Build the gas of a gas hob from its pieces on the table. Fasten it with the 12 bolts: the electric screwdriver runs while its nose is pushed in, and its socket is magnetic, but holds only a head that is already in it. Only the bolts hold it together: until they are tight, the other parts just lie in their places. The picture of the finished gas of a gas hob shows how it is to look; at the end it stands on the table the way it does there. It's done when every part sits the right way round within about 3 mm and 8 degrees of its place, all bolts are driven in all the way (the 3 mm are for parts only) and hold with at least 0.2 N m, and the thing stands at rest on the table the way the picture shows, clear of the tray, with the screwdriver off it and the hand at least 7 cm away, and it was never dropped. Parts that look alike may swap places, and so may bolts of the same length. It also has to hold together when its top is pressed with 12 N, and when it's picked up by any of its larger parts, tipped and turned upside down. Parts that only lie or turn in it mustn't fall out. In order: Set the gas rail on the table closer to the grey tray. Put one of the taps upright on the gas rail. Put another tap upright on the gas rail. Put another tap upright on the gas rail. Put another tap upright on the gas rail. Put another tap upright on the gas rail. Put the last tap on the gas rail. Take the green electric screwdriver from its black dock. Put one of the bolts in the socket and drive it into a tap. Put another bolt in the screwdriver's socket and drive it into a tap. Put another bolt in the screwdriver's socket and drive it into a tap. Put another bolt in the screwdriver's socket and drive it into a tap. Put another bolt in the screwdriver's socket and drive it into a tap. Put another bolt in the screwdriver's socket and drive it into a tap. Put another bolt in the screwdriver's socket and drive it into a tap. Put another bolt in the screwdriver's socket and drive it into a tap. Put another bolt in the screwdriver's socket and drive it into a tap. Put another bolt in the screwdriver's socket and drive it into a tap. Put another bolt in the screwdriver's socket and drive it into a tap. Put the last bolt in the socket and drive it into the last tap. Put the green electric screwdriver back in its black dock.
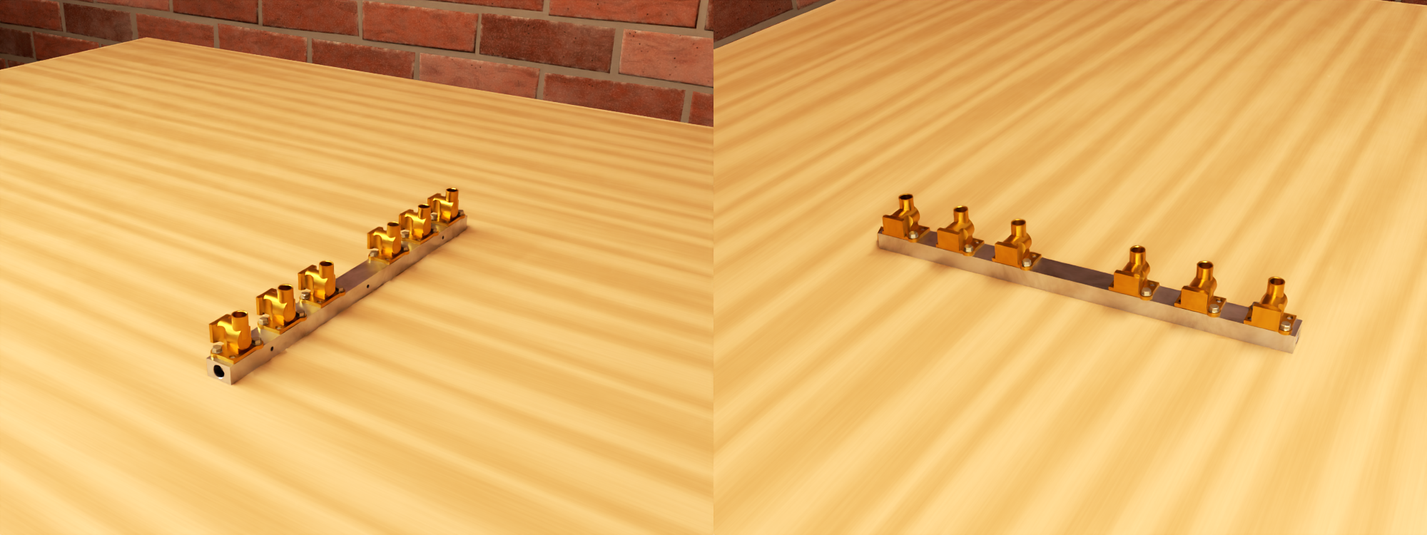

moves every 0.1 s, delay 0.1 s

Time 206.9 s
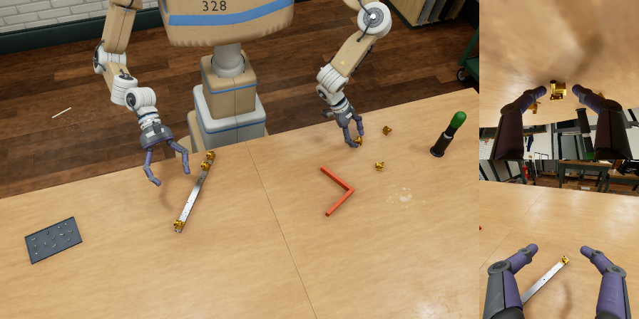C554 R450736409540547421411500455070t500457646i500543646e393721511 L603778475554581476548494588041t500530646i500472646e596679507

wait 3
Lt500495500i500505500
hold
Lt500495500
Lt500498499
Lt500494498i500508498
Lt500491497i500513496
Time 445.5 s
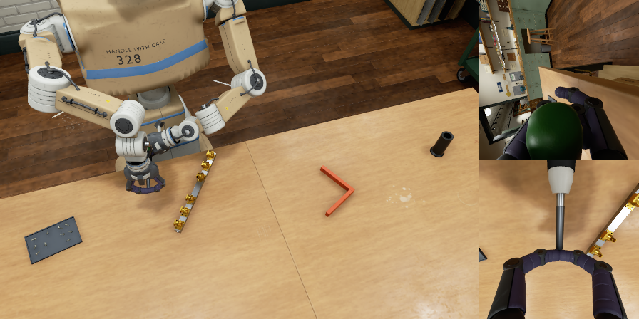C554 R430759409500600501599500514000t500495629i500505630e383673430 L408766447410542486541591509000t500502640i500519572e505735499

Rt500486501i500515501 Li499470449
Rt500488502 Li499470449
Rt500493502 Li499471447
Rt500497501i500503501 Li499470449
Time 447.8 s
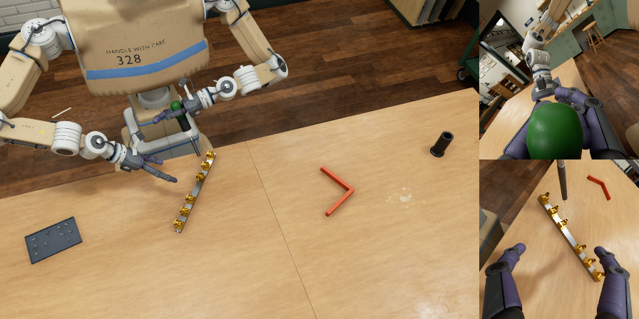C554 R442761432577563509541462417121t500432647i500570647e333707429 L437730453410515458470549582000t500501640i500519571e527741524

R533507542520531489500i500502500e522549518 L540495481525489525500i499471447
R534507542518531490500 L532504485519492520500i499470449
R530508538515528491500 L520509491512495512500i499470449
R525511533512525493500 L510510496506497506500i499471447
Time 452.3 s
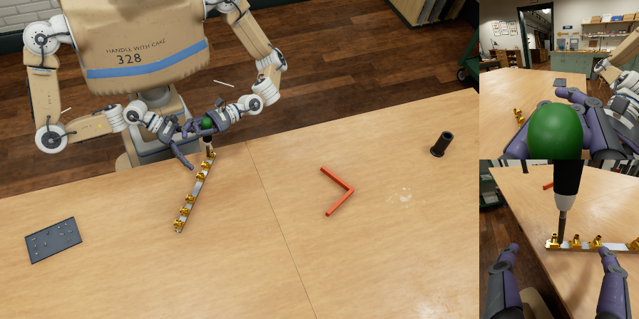C554 R464770458584546472468500405126t500425646i500574647e352747453 L457736443416500445446495584000t500502640i500519571e527745535

Li499471447
hold
Li499471447
Li499470449
Li499470449
Li499471447
Li499471448
Li499471447
Li499470449
Li499470449
Li499471447
Li499471448
Li499471447
Li499470449
Li499470449
Li499470449
Li499470449
L500499501i499470449
L499500501i499470449
L499501501i499470449
Li499470449
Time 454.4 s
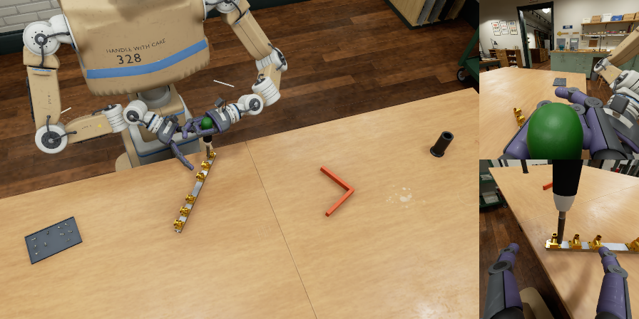C554 R464770458584546472468500405126t500425646i500574647e352747453 L458736443416500445445495584000t500501640i500519571e527745535

L499500500i499470449
L499501500i499470449
L499501501i499470449
Li499470449
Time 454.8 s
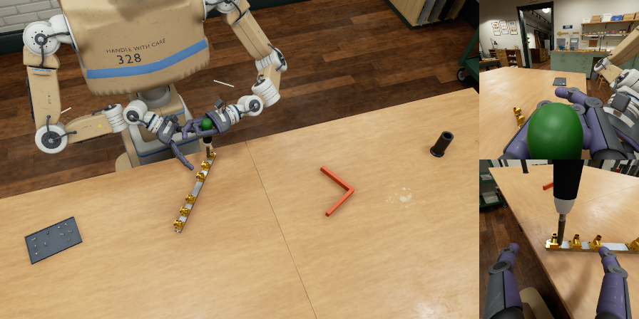C554 R464770458584546472468500405126t500425646i500574647e352747453 L458737443416500445446495584000t500501640i500519571e527745535

Li499470449
Li499470449
Li499470449
Li499470449
Li499470449
L499499501i499470449
L499500501i499470449
L499501500i499470449
L499502500i499470449
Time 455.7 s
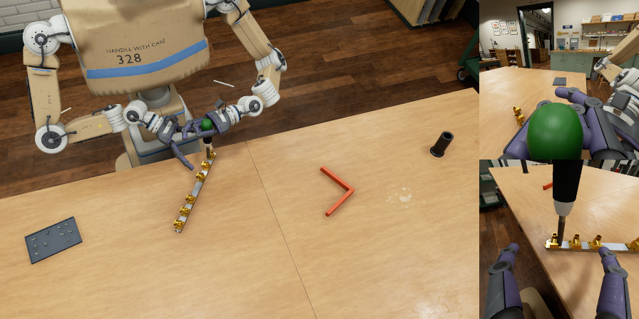C554 R464770458584546472468500405126t500425646i500574647e352747453 L457738443416500445446495584000t500501640i500519571e527745536

L499503501i499470449
L499504501i499470449
L499504501i499470449
L499504501i499470449
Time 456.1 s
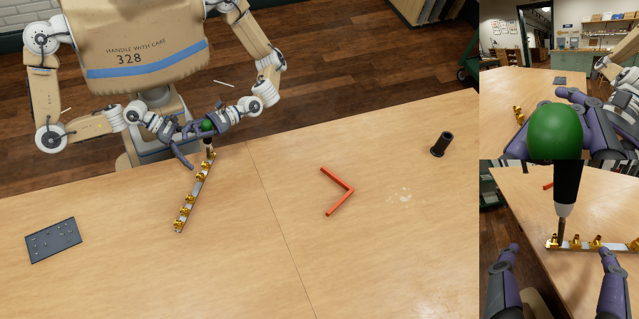C554 R464770458584546472468500405126t500425646i500574647e352747453 L457739443416501445445495584000t500501640i500519571e527745536

Li499470449
Li499470449
L500502501i499470449
L500503501i499470449
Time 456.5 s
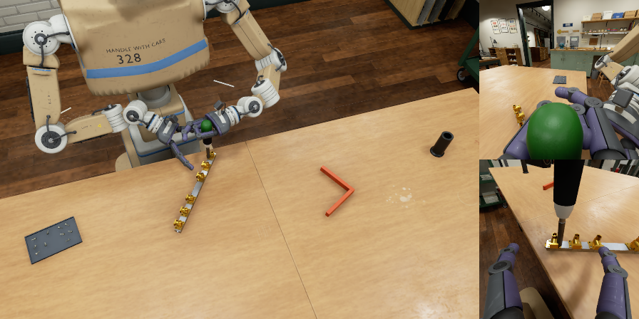C554 R464770458584546472468500405126t500425646i500574647e352747453 L457739443416502445445495584000t500501640i500519571e527745535

Li499470449
Li499470449
Li499470449
Li499470449
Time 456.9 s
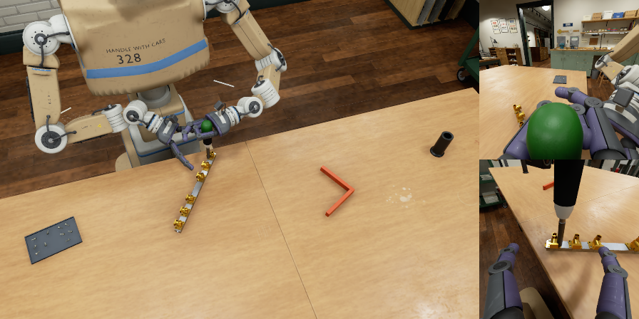C554 R464770458584546472468500405126t500425646i500574647e352747453 L457739443416502445445495584000t500501640i500519571e527745535

L499503502i499470449
Li499470449
Li499470449
Li499470449
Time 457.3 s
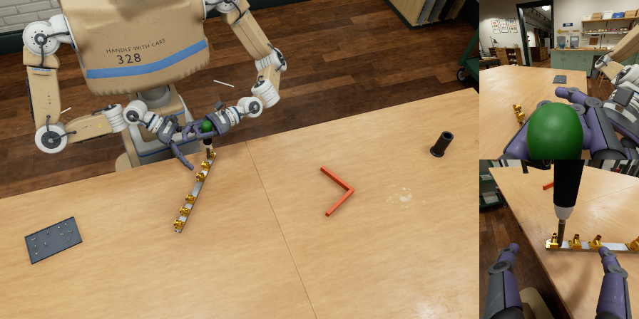C554 R464770458584546472468500405126t500425646i500574647e352747453 L457740443416502445445495584000t500501640i500519571e527745536

Li499470449
L500503502i499470449
Li499470449
Li499470449
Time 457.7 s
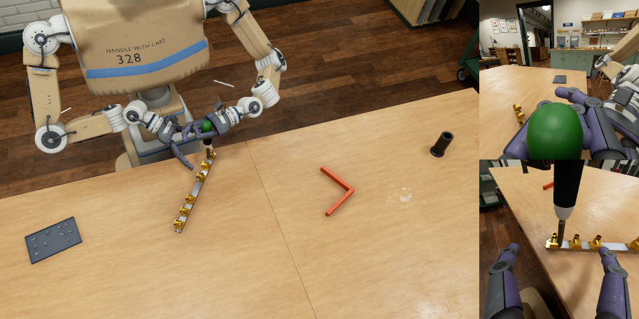C554 R464770458584546472468500405126t500425646i500574647e352747453 L457740443416502445445495584000t500501640i500519571e527745536

L499503501i499470449
Li499470449
Li499470449
Li499470449
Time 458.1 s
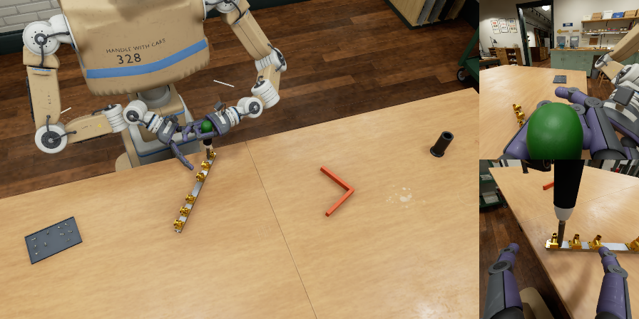C554 R464770458584546472468500405126t500425646i500574647e352747453 L457740443416502445445495584000t500502640i500519571e527745536

Li499470449
Li499470449
L500503502i499470449
Li499470449
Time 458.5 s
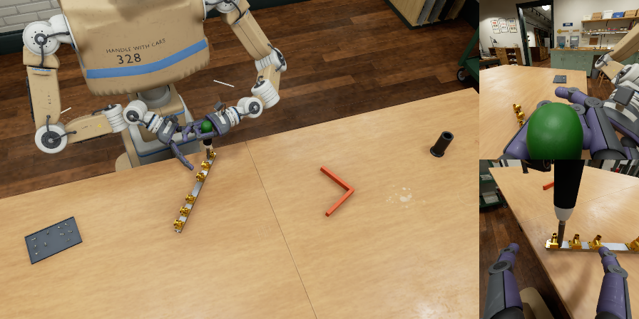C554 R464770458584546472468500405126t500425646i500574647e352747453 L457740443416502445445495584000t500502640i500519571e527745536

Li499470449
Li499470449
Li499470449
Li499470449
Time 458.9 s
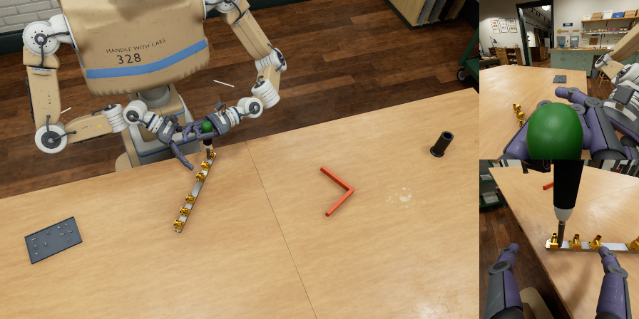C554 R464770458584546472468500405126t500425646i500574647e352747453 L458740443416502445445495584000t500502640i500519571e527745536

Li499470449
Li499470449
Li499470449
Li499470449
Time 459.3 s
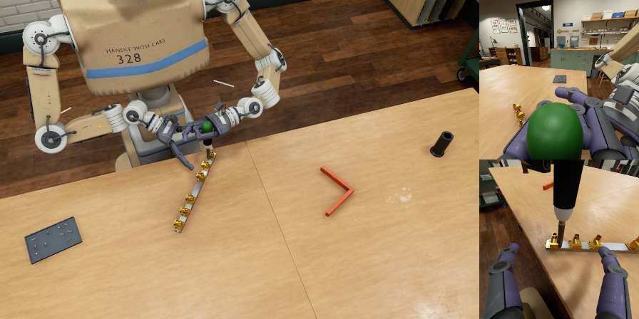C554 R464770458584546472468500405126t500425646i500574647e352747453 L458740443416502445445495584000t500501640i500519571e527745536

Li499470449
Li499470449
Li499470449
Li499470449
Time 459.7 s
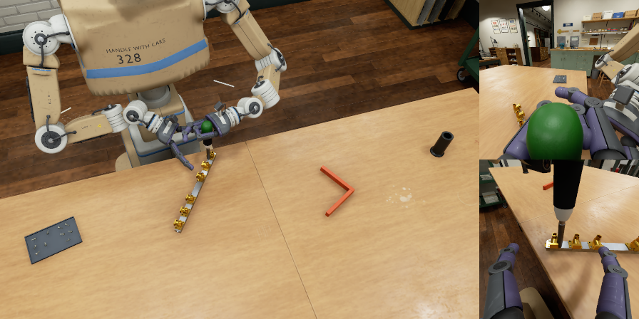C554 R464770458584546472468500405126t500425646i500574647e352747453 L458740443416502445445495584000t500502640i500519571e527745536

Li499470449
Li499470449
Li499470449
R498497501 Li499470449
R496493502e500498495 L500502500499497501500i499470449
